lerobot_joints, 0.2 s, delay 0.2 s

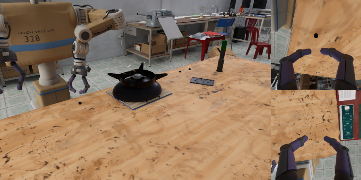R joints 129 26 -122 110 -66 6 -90, 458 -241 220, 33 -6 -94, -18 -98 0, 46, tips 0 -31 146, 0 31 147. L joints 93 13 -106 112 -60 -15 35, 346 50 66, 15 -26 -95, 86 50 0, 23, tips 0 20 130, 0 -19 131. Torso joints 461. Base. Camera 1293 -273 542, -72 54 -43, 60 80 0
{"right_j1.pos": 129.0, "right_j2.pos": 26.1, "right_j3.pos": -121.6, "right_j4.pos": 109.9, "right_j5.pos": -66.2, "right_j6.pos": 6.3, "right_j7.pos": -89.8, "right_grip.pos": 36, "right_thumb_x.pos": 0.0, "right_thumb_y.pos": -31.4, "right_thumb_z.pos": 145.6, "right_index_x.pos": 0.0, "right_index_y.pos": 31.0, "right_index_z.pos": 146.9, "left_j1.pos": 93.4, "left_j2.pos": 13.5, "left_j3.pos": -106.1, "left_j4.pos": 111.9, "left_j5.pos": -60.4, "left_j6.pos": -14.8, "left_j7.pos": 35.4, "left_grip.pos": 18, "left_thumb_x.pos": 0.0, "left_thumb_y.pos": 19.9, "left_thumb_z.pos": 129.9, "left_index_x.pos": 0.0, "left_index_y.pos": -19.4, "left_index_z.pos": 130.8, "t1.pos": 460.8, "forward.pos": 0.0, "left.pos": 0.0, "turn_left.pos": 0.0}

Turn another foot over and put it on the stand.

{"right_j1.pos": 129.0, "right_j2.pos": 26.2, "right_j3.pos": -121.6, "right_j4.pos": 110.0, "right_j5.pos": -66.2, "right_j6.pos": 6.3, "right_j7.pos": -89.8, "right_grip.pos": 36, "right_thumb_x.pos": 0.0, "right_thumb_y.pos": -31.4, "right_thumb_z.pos": 145.7, "right_index_x.pos": 0.0, "right_index_y.pos": 31.0, "right_index_z.pos": 147.0, "left_j1.pos": 94.5, "left_j2.pos": -1.6, "left_j3.pos": -108.7, "left_j4.pos": 91.5, "left_j5.pos": -70.5, "left_j6.pos": 1.8, "left_j7.pos": 33.3, "left_grip.pos": 18, "left_thumb_x.pos": 0.0, "left_thumb_y.pos": 20.4, "left_thumb_z.pos": 129.9, "left_index_x.pos": 0.0, "left_index_y.pos": -19.3, "left_index_z.pos": 130.9, "t1.pos": 460.7, "forward.pos": 0.0, "left.pos": -0.1, "turn_left.pos": 0.0}
